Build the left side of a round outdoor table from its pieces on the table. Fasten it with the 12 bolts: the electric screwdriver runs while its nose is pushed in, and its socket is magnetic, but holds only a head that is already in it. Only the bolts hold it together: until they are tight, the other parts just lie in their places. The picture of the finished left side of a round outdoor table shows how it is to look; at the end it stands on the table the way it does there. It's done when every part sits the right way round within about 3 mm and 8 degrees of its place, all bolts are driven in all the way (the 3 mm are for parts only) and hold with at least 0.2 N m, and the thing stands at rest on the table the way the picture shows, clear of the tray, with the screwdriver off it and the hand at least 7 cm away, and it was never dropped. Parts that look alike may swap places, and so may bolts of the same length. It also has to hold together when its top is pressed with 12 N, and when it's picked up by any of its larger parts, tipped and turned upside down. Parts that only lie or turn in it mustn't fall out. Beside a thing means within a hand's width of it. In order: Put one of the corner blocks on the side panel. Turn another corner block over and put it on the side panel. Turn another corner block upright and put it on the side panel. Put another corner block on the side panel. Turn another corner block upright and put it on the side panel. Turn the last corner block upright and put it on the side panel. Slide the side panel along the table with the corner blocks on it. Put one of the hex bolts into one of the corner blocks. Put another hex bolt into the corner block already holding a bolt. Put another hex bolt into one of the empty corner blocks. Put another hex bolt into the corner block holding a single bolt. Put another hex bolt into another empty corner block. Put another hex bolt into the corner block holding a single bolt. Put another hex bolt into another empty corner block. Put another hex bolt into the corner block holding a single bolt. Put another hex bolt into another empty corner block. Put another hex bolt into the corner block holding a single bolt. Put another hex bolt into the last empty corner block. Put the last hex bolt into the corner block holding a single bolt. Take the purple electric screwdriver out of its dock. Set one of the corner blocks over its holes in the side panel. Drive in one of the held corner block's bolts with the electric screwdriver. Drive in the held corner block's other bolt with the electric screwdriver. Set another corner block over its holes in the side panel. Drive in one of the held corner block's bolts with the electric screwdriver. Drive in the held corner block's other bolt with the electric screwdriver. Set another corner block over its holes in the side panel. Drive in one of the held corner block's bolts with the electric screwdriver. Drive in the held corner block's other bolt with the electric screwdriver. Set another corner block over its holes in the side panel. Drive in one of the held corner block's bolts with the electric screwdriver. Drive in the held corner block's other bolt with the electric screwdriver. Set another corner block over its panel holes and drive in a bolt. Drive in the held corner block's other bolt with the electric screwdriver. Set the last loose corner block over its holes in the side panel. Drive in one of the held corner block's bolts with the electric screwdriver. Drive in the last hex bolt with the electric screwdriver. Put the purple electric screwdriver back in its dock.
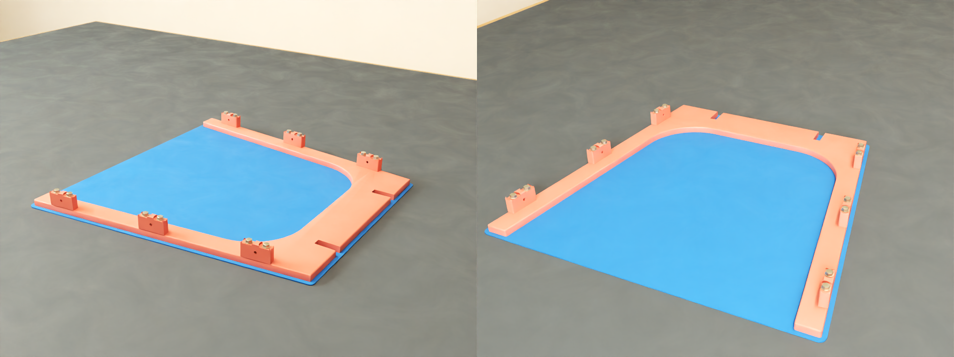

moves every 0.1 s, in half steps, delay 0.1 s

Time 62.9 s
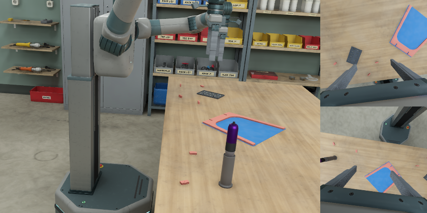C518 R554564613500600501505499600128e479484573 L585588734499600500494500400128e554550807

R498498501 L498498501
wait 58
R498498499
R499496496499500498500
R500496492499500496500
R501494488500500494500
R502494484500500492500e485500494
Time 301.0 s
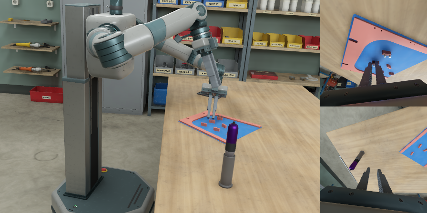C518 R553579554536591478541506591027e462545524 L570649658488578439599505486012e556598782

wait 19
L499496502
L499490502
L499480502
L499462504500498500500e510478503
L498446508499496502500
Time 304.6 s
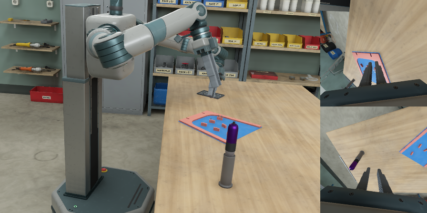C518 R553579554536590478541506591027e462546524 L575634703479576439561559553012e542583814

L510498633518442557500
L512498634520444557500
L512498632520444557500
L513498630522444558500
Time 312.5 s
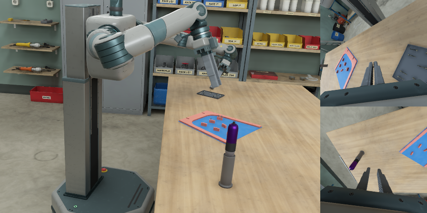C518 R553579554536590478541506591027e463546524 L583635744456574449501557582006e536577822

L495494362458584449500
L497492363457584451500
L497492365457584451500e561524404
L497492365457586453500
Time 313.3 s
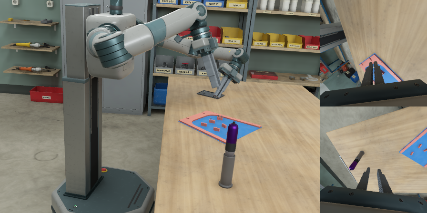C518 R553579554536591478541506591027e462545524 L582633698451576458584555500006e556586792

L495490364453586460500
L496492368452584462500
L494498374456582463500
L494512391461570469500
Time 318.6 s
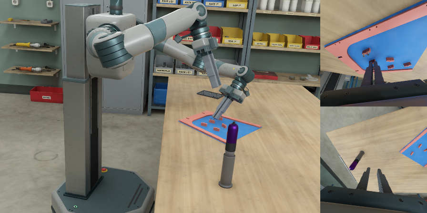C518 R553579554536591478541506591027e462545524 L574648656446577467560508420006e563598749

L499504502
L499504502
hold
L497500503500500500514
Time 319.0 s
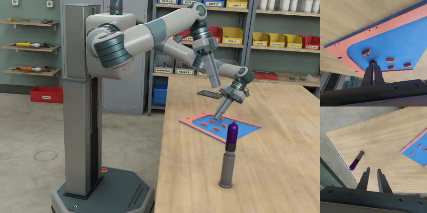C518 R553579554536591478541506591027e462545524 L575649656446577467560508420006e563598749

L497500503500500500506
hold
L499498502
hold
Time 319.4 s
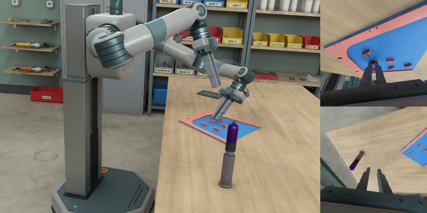C518 R553579554536591478541506591027e462545524 L574649656446577467560508420012e563598749

hold
hold
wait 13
L498496501
L498490501
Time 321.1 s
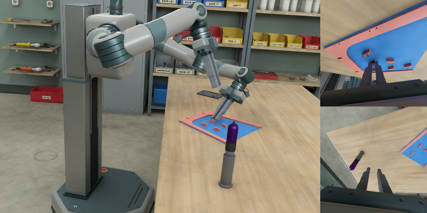C518 R553579554536591478541506591027e462545524 L575649656446577467560508420012e563598749

L497480503
L499462504
L499446510502496501500
L502436523507486504500
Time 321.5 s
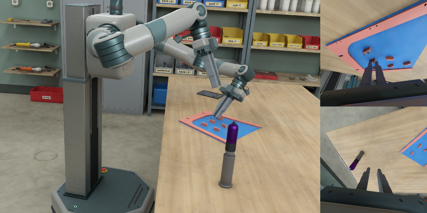C518 R553579554536591478541506591027e462545524 L574645656446577467560508420012e564597749

L503436542514472510500
L507446568524454517500
L508462593531440523500
L511478615538428529500
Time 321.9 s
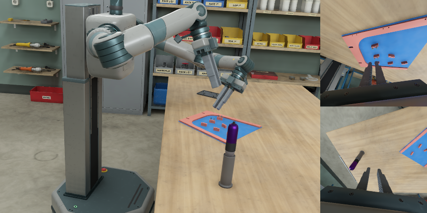C518 R553579554536591478541506591027e462545524 L575636663448578465572519434012e565593757

L512490625541420532500
L511496631542416536500
L510498633542414538500e465478625
L510498633541414540500
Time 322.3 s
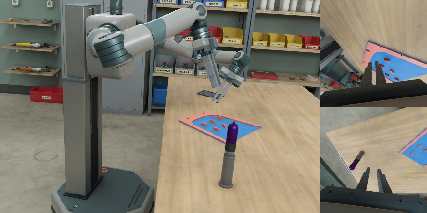C518 R553579554536591478541506591027e462545524 L578634684451577460587545479012e561590777

L510498633541414540500
L512498634541416542500
L512498634540416544500
L511498631538416543500
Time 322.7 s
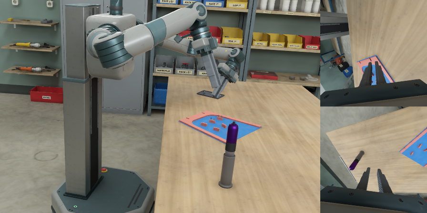C518 R553579554536590478541506591027e462546524 L580634706454576454571562533012e553586797

L511498631538416545500
L511498631535416547500
L512498632535418549500
L512498632535418549500
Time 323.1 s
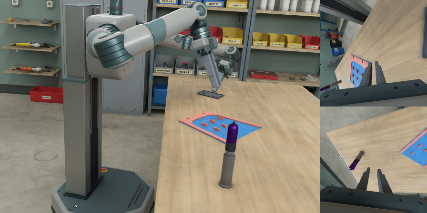C518 R553579554536590478541506591027e462546524 L582634727458575448527565571012e544581813

L512498632534418551500
L511498631534418552500
L511498631531418554500
L511498631531420554500
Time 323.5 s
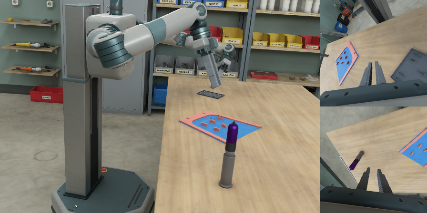C518 R553579554536590478541506591027e462546524 L585634749462573443472549582012e534576824

L511500629529420553500
L513502623527424553500
L511510613524430550500
L509522591520444543500
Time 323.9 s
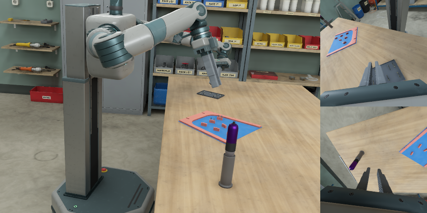C518 R553579554536590478541506591027e462546524 L587634771466571439426520564012e527573831

L506536570515458531500
L503548542509474519500e506508493
L500552523506486510500
L500546508
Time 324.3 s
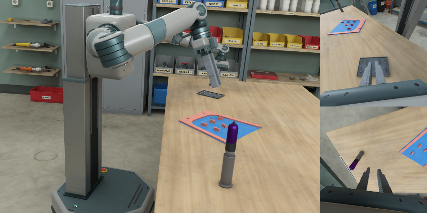C518 R553579555536590478541506591027e462546524 L588641782469570436411501545012e525573831

L499536502
L498520499
hold
hold
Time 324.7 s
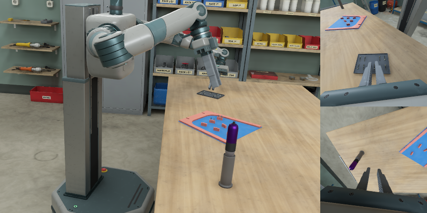C518 R553579554536591478541506591027e462546524 L588647783469570436410500544012e527575830

hold
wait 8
L498500499
L498504499
L499512498500498500500
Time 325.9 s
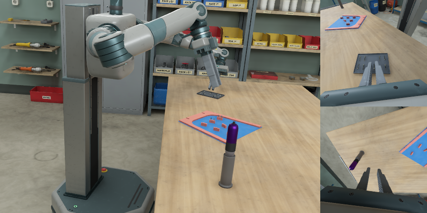C518 R553579554536590478541506591027e462545524 L588647783469571436410500544012e526575830

L499518498
L499520498
L496518499
L496514499
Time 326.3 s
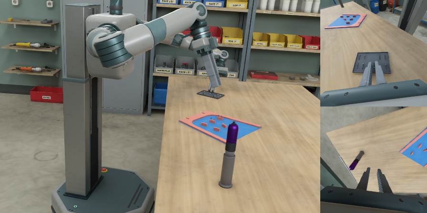C518 R553579554536590478541506591027e462546524 L588650782469571436410500544012e527576830

L498510499
hold
hold
hold
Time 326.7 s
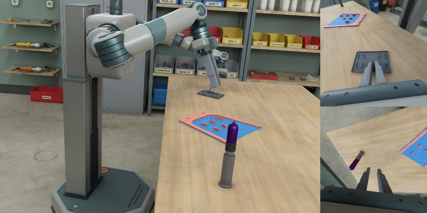C518 R553579554536590478541506591027e462545524 L588652783469570436410500544012e527577829

L498500499502500501488
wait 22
L498498499
L498492499
L498480499501500498500
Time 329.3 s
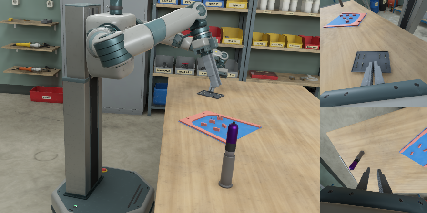C518 R553579554536590478541506591027e462546524 L588652782469571436410499543006e527577829

L497458497499500498500
L495440488497504495500
L491430473495512488500
L488432451491522479500
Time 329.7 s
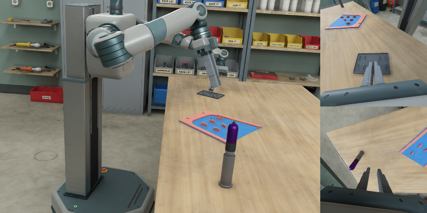C518 R553579555536590478541506591027e462545524 L588647782470571436410501544006e526575831

L483446425486532467500
L476462403482542458500
L473476385478550451500
L469486374478556444500
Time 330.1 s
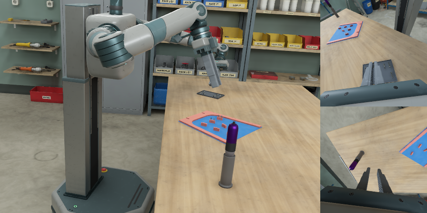C518 R553579554536590478541506591027e462545524 L586637771471572437420518557006e523572833

L469490369476558442500
L469492368476558442500
L469492368478558442500e524514481
L469492369478560442500
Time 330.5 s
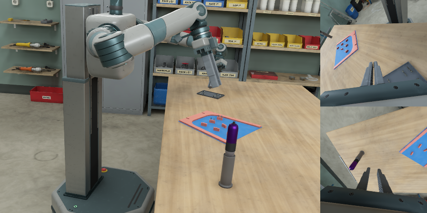C518 R553579554536591478541506591027e462545524 L581635750474573437453547575006e524573833

L469492369480560443500
L469492369480560443500
L469492369480560443500
L469494369481560441500
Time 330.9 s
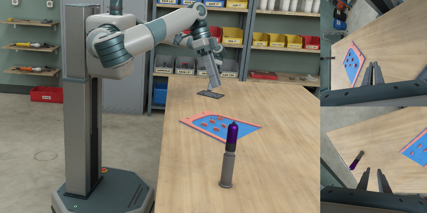C518 R553579554536591478541506591027e462546524 L576635728476574438499564577006e529576828

L469494369482560442500
L469494369482560442500e556528438
L469492369482560443500
L468490371484560444500
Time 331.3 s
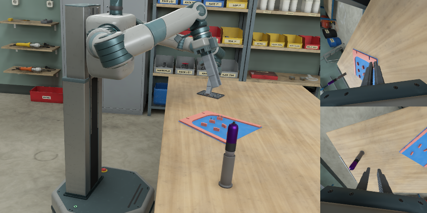C518 R553579554536590478541506591027e462546524 L571634706480576438546564562006e537582819

L468490371484562442500
L468490371486562443500
L468490371486562443500
L468490373486560444500e559518396
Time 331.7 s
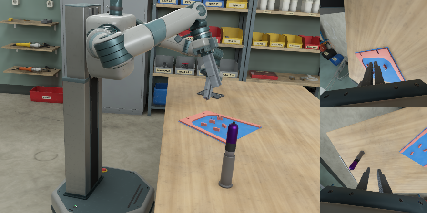C518 R553579554536590478541506591027e463546524 L566633685482576438582546534006e547586806

L471494376487558447500
L472504387488552451500
L476518405490544458500
L480532426494532469500
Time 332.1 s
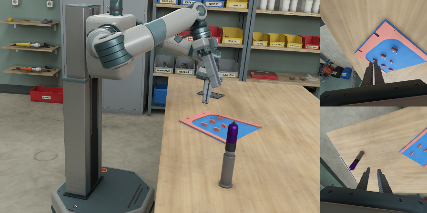C518 R553579554536590478541506591027e463546524 L562632664485577438598519500006e557589789

L486546451497520481500
L491548471
L495544486499504496500
L497532495
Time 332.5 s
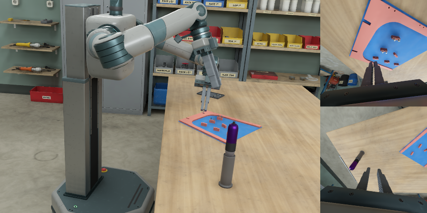C518 R553579554536591478541506591027e463546524 L559639653487578438599505485006e559594779

hold
L498506501
hold
hold
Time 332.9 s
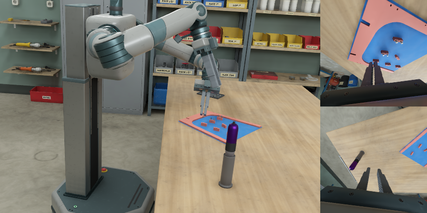C518 R553579554536591478541506591027e462546524 L559643652487578438599504484006e558596779

hold
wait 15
L498498499
L498500491499500502500
L496502482
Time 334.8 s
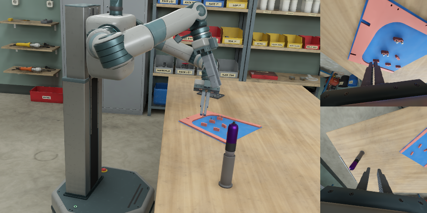C518 R553579554536591478541506591027e462546524 L559643652487578438599504484006e558596779

L496502476501500504500
L494502476
L496504482
L497506489
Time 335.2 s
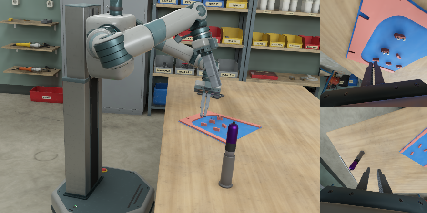C518 R553579554536591478541506591027e462546524 L558644648485578439599507484006e559597775

L498510493
L497512495
L499514498
L499514498
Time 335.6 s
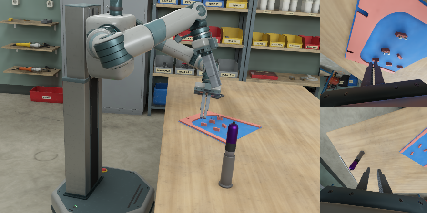C518 R553579554536591478541506591027e462546524 L558646647485578439599507484006e560598773

L498510499
L498508499
hold
hold
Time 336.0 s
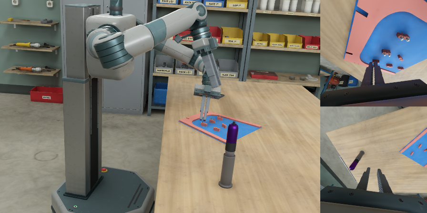C518 R553579554536591478541506591027e462546524 L558648646485578439599507484006e559600772

hold
hold
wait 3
L499502504
hold
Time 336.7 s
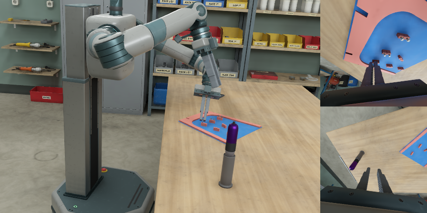C518 R553579554536591478541506591027e462546524 L558648646485578439599507485006e559600772

L499504502
L499502502
hold
L498500501500500500515
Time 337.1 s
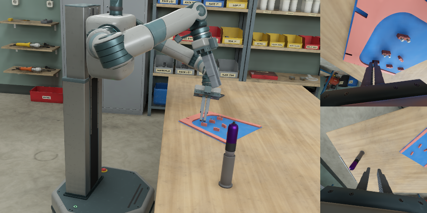C518 R553579554536591478541506591027e462546524 L558649646485578439599507484006e559600772

L498498501500500500506
hold
L499498502
hold
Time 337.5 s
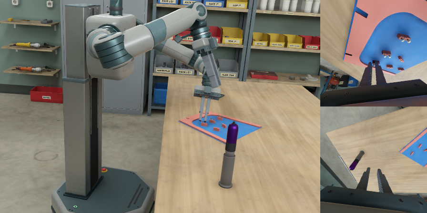C518 R553579554536591478541506591027e462546524 L558649646485578439599507485012e559600772

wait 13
L498496501
L498490501
L498480501
L499460504499498502500e510474503
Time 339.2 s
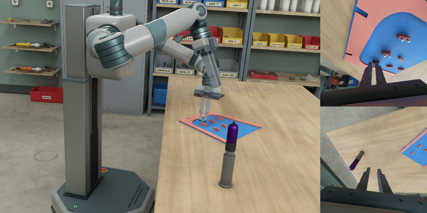C518 R553579554536591478541506591027e462546524 L558648646485578439599507485012e559600772

L501444511499496504500
L507432527501490511500
L515434545504482518500
L524446573507468529500
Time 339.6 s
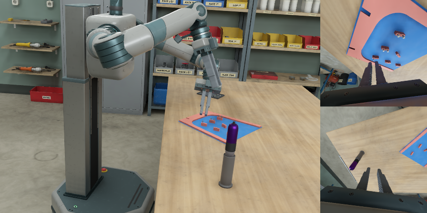C518 R553579554536591478541506591027e462546524 L559640649485577438599510488012e560595774

L532464596509458537500
L538480614509450546500
L539490624509446550500
L540496629511444553500
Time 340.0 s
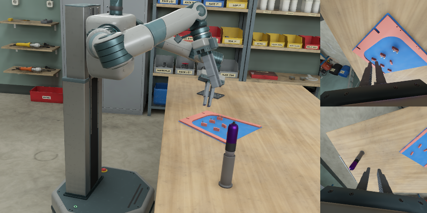C518 R553579554536591478541506591027e462546524 L565634664483577438594531513012e557591786

L542498631513444553500
L544498630515442554500
L544500630515442554500e456470579
L542500629515444554500
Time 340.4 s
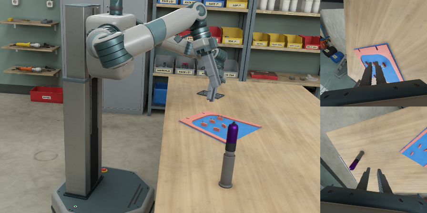C518 R553579554536590478541506591027e462546524 L572634685480575437571555544012e549588803

L542498629515444552500
L542496629517444554500
L542498629517444554500
L544498630517444554500
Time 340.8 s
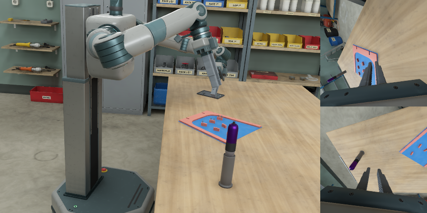C518 R553579554536590478541506591027e462546524 L579634707477574437533567567012e541583815

L544498630517446552500
L545496628519446553500
L543496627519446553500
L543498627521446553500
